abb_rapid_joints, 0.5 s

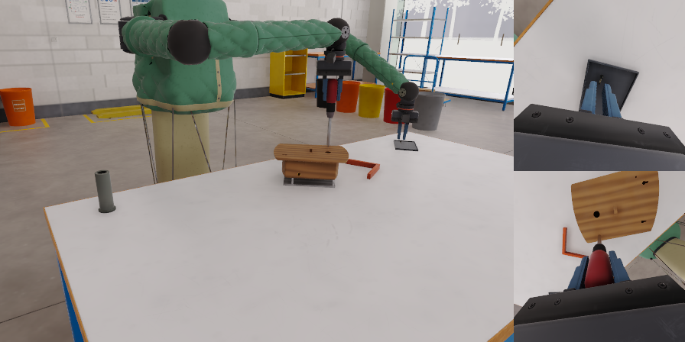R joints 89 7 -86 98 -92 93 -50, 654 231 279, 1 0 -100, -63 -78 -1, 35. L joints 0 92 -26 93 -89 64 134, 556 808 35, -1 0 -100, 75 66 -1, 12. Torso joints 681. Camera 1578 -705 477, -78 53 -34, 56 83 1
T_ROB_R: MoveAbsJ [88.7,7.4,-86.2,98.1,-91.8,93.4,-50.5], vmax, fine, tool0;
T_ROB_R: g_MoveTo 35.1;
T_ROB_L: MoveAbsJ [-0.1,92.1,-26.4,93.2,-89.5,63.5,133.8], vmax, fine, tool0;
T_ROB_L: g_MoveTo 12.4;
Set_torso [680.8];

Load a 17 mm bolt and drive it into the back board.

T_ROB_R: MoveAbsJ [88.7,7.3,-86.1,98.1,-91.7,93.4,-50.5], vmax, fine, tool0;
T_ROB_R: g_MoveTo 25.1;
T_ROB_L: MoveAbsJ [-0.1,91.0,-26.2,92.6,-90.4,63.7,133.6], vmax, fine, tool0;
